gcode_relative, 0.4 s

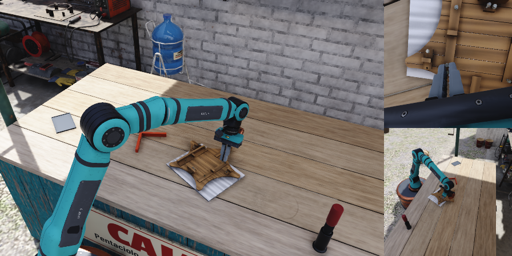R 694 -403 821, -30 4 -95, 8 100 1, 6. Base. Camera -267 -667 1732, 73 32 -61, 41 -91 2

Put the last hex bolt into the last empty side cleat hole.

G91 G1 X1.3 Y-28.3 Z-9.4 A0.2 B4.7 C0.3 S0.1
